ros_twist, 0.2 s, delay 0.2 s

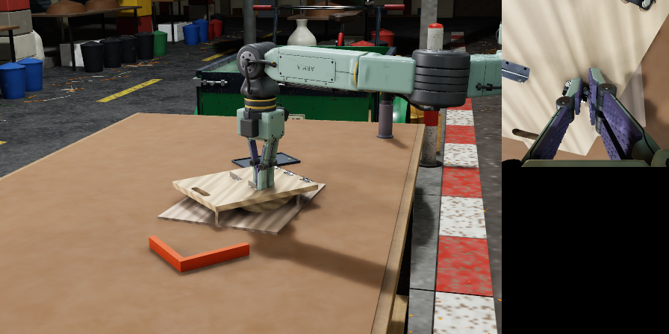R 744 198 59, 0 0 -100, -92 39 0, 8. Base. Camera 386 1511 483, 27 -92 -28, -96 -27 -2

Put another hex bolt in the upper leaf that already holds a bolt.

twist: {linear: {x: 0.001, y: -0.001, z: 0.027}, angular: {x: 0.00, y: 0.00, z: 0.00}}
gripper: {position: 0.009}
cmd_vel: {linear: {x: 0.000, y: 0.000}, angular: {z: 0.00}}
